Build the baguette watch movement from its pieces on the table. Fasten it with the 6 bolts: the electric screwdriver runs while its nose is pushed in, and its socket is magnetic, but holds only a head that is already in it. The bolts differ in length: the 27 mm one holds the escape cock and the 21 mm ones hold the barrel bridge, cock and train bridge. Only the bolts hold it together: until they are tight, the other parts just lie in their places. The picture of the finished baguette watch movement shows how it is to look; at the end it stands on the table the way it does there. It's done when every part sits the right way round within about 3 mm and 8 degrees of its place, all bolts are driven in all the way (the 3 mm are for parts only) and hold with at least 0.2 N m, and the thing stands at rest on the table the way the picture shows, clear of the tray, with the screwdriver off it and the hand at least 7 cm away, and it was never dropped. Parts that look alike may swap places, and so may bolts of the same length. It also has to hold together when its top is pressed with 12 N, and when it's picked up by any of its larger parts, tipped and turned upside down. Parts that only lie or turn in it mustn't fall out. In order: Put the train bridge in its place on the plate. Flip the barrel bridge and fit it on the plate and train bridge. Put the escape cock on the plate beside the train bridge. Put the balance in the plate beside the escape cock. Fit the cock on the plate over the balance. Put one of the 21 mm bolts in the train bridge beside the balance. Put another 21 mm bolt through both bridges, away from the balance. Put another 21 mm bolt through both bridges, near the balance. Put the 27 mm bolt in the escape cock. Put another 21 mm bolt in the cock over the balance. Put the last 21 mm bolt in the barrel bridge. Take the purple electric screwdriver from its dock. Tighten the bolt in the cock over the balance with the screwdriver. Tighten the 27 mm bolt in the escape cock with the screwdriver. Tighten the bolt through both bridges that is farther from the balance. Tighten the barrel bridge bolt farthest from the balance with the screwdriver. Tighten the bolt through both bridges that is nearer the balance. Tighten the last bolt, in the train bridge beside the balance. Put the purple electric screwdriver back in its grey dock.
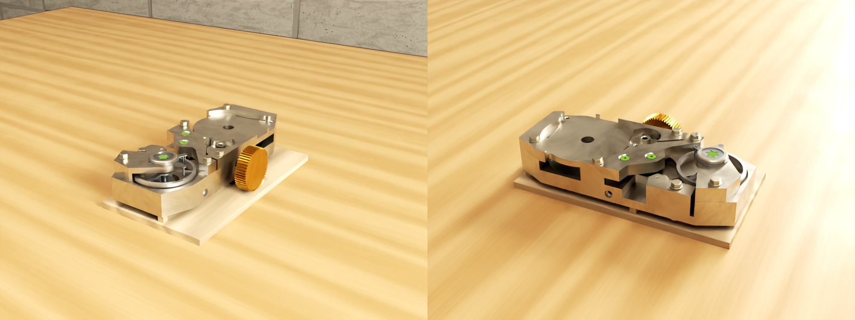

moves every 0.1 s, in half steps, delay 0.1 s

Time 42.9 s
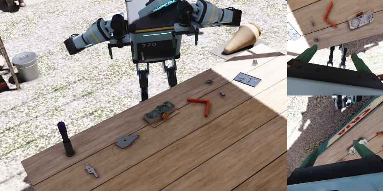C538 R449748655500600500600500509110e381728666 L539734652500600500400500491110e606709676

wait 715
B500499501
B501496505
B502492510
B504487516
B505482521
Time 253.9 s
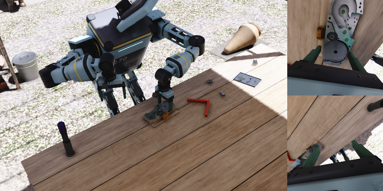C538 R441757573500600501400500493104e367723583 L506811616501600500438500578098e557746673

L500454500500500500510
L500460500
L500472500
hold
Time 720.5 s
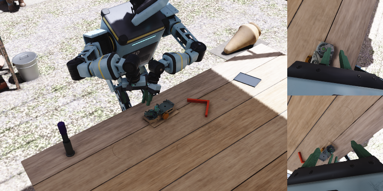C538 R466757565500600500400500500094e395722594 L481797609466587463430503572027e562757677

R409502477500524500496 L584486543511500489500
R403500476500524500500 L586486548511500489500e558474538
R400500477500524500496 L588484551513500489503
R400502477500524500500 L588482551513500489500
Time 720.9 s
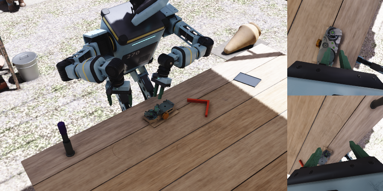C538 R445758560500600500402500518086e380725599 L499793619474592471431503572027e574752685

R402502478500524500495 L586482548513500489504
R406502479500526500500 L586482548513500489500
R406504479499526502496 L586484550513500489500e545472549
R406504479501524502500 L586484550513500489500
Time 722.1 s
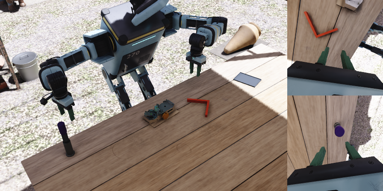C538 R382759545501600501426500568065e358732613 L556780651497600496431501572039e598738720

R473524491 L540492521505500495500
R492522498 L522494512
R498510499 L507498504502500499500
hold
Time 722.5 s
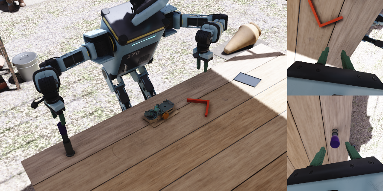C538 R376763544500600501430499571065e357733614 L564779655500600500431500572039e599738723

hold
hold
L500500500
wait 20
R500502500500502500497
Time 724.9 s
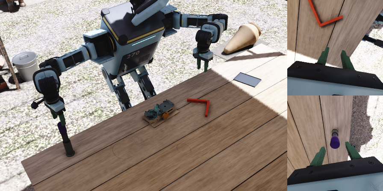C538 R376763544500600501430499571065e357733614 L564779655500600500431499572039e599738723

R500512500500502500507
R500528500498500499497
R500542500
R500552500500500500496
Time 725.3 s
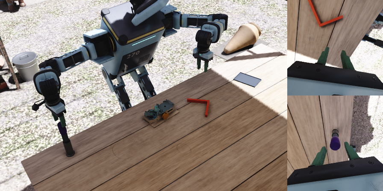C538 R376769544500600500430500572059e355734615 L564779655500600500431500572039e599738723

R502554499
R502552501
R500546500
R500538500
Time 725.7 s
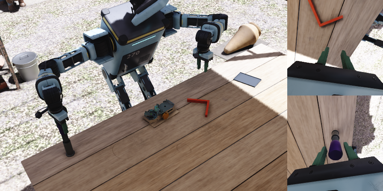C538 R377780543500600500430500572055e354736616 L564779655500600500431499572039e599738723

R502528501
R500524500
R500518500
R500512500
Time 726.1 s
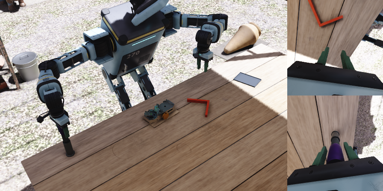C538 R377786543500600500430500572055e353737617 L564779655500600500431500572039e599738723

hold
hold
R500500500500500500460
R500500500500500500460
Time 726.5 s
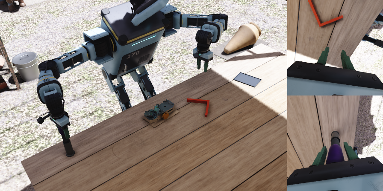C538 R377786543500600500430500572046e353737617 L564779655500600500431500572039e599738723

R500500500500500500460
R500500500498500499490
R501500498498500499490
R501500498500500500490
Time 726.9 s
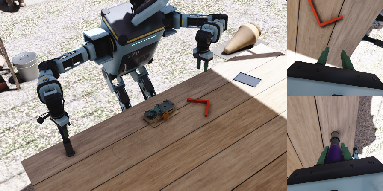C538 R377786544500600500430500572036e353737617 L564779655500600500431500572039e599738723

hold
hold
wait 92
R501494498
R501486498
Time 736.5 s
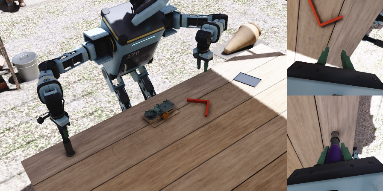C538 R377786544500600501430499572036e354737617 L564779655500600500431499572039e599738723

R502474501
R499464502
R499450502
R502436501
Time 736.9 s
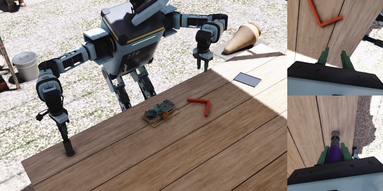C538 R377779544500600500430500572036e354736616 L564779655500600501431500572039e599738723

R502428501
R499426502
R501424502
R508424502
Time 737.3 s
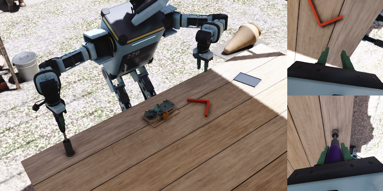C538 R377762544500600500430500572036e357734614 L564779655500600501431500572039e599738723

R527440514
R556466532
R573490543
R581508547
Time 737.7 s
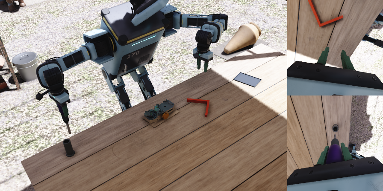C538 R388754550500600500430500572036e358732613 L564779655500600501431499572039e599738723

R584516548e495498505
R586516550
R585516552
R585518552
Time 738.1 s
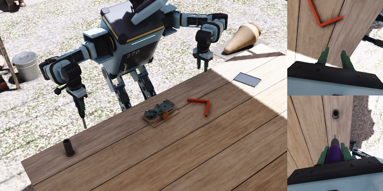C538 R406758561499600500430500572036e357732613 L564779655500600501431499572039e599737723

R586516548
R586516548
R586516548e524492480
R584516550 Le500506500
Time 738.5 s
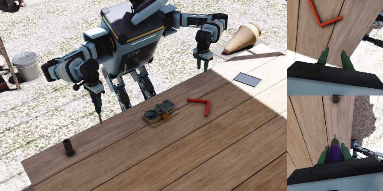C538 R424762571499600500430500572036e362732609 L564779655500600501431499572039e599737723

R586516550e536490474
R584516550 Le502506499
R584510550501500498500e545488471
R582514549 Le502508499
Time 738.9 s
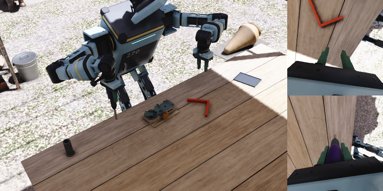C538 R443766583499600500430499572036e372732602 L564780656500600501431499572039e598737723

R585508546e558482470
R584518548 Le502508499
R587506546e569482473
R585516552 Le502508499
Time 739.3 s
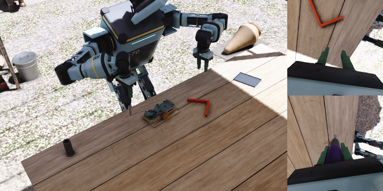C538 R462769593499600501430499572036e387730596 L564779656500600501431499572039e599737723

R579506544e572484480
R564514540 Le502510499
R547500525e543488493
R524508517 Le500508500
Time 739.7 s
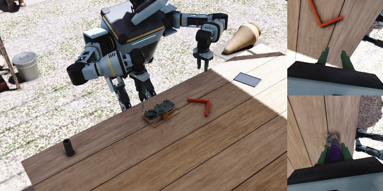C538 R476772602499600500430499572036e401729592 L564779656500600501431499572039e599737723

R513500506e509492498
R503510505
hold
hold
